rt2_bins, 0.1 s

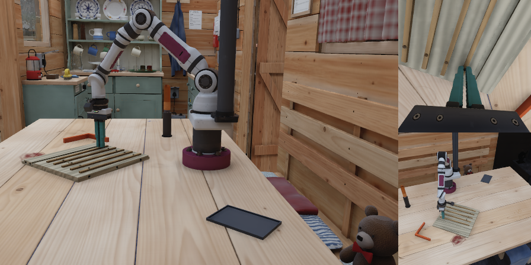R 385 -155 794, 0 0 -100, 91 -42 0, 5. Camera 188 1221 1149, -13 -97 -22, -99 12 2

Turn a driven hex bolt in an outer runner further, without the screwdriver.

0 128 128 128 128 128 133 254
